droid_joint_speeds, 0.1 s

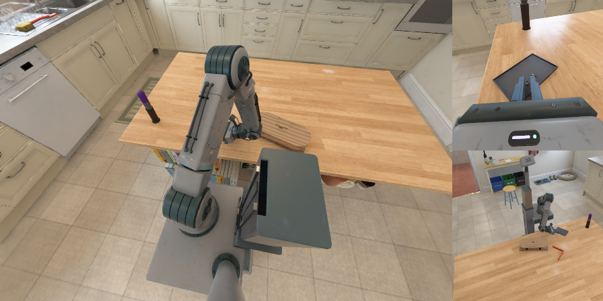R joints 99 48 -18 120 75 80 9, 84 -408 26, 89 -12 -44, -13 -99 0, 11. Torso joints 431. Base. Head -80 58. Camera -65 82 668, 9 -52 -85, -99 -17 0

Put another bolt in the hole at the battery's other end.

[0.00, 0.00, 0.00, -0.01, 0.00, 0.00, 0.01, 0.90, -0.001, 0.000, 0.000, 0.00, 0.00, 0.00]
